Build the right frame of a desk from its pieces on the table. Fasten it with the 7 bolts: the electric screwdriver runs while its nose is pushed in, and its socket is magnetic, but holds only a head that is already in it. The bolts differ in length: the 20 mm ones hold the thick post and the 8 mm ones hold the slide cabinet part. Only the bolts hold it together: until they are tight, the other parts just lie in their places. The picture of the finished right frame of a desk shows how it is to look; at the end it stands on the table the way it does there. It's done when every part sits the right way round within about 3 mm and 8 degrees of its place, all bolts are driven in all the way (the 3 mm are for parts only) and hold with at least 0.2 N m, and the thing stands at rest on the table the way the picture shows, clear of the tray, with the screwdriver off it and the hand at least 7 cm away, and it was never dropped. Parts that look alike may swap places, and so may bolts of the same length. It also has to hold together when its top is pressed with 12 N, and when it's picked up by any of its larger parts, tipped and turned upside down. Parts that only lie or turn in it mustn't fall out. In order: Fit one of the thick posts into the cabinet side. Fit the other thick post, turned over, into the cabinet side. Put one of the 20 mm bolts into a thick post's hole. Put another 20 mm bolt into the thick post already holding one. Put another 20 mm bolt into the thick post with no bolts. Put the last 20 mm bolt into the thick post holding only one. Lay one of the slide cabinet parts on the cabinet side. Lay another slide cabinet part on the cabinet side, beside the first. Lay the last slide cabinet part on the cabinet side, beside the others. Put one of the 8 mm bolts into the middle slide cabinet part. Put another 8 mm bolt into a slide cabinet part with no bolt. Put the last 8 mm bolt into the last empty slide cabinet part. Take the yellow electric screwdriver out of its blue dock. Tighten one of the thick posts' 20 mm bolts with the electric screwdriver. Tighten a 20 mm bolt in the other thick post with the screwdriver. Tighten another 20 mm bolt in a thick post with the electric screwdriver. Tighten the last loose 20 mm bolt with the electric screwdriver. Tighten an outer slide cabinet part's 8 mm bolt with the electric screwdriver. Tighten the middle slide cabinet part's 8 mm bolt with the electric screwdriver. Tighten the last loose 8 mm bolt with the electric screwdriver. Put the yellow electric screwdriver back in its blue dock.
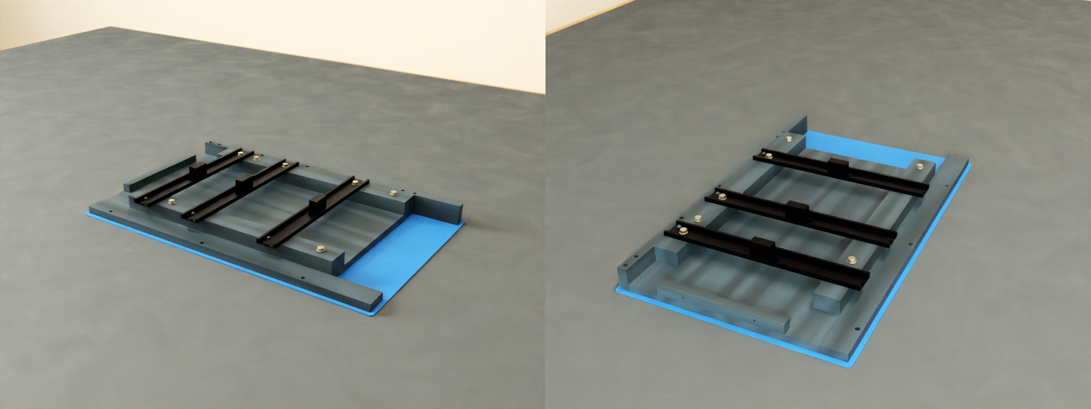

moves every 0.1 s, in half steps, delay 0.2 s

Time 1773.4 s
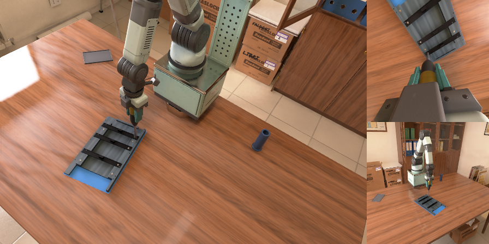C551 R477695406500600500426500567036e497561433

hold
hold
hold
hold
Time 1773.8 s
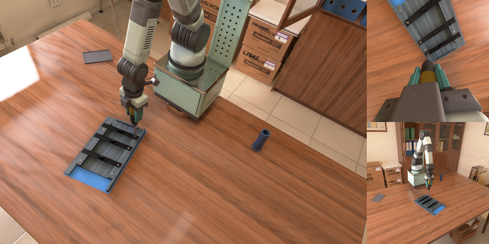C551 R477695406500600500426500567036e497561433

hold
hold
hold
hold
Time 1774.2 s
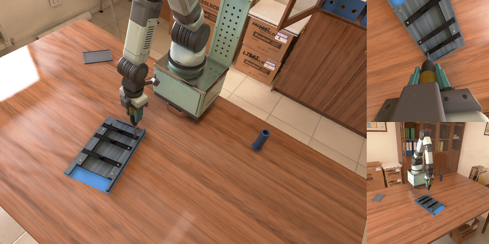C551 R477695406500600500426500567036e497561433

hold
hold
hold
hold
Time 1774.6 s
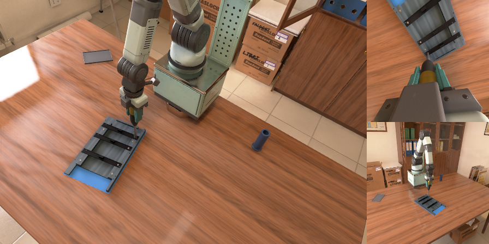C551 R477695406500600500426500567036e497561433

hold
hold
hold
hold
